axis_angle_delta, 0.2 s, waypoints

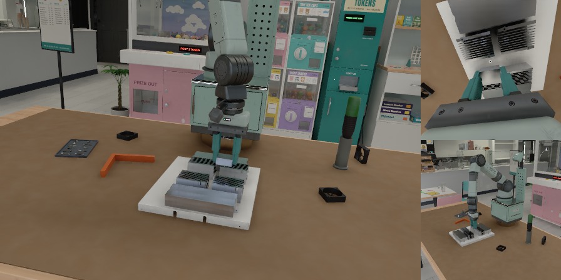R 400 50 100, -1 0 -100, -4 -100 1, 40. Camera 1210 152 428, -93 -17 -33, -20 98 7

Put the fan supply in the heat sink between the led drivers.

position: 0.4 -2.4 -1.7; rotation: -0.01 -0.07 -1.00 1.8; gripper: 0.1
